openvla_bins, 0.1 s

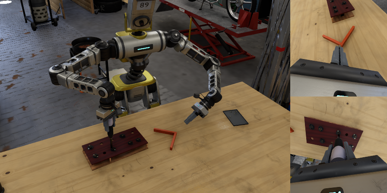R -168 144 1315, 1 83 55, -57 46 -68, 34. L 230 139 1518, -73 68 5, -13 -21 97, 2. Base. Camera 1794, 0 -84 -55

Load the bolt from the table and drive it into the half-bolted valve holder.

128 128 128 128 128 128 0 111 131 120 134 115 138 1 128 128 128
